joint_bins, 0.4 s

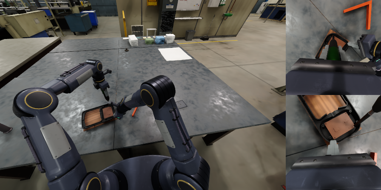R joints -42 55 -16 97 54 18 82, 485 138 42, 24 51 -83, 96 -22 15, 0. L joints 5 45 28 61 -39 85 -27, 589 185 183, -1 0 -100, -75 -66 1, 30. Torso joints 430. Base. Head -9 46. Camera 53 -12 685, 68 -11 -72, -16 -99 0

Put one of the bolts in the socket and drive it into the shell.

128 128 128 128 128 128 128 0 128 129 128 129 128 126 129 1 128 128 128 128 128 128
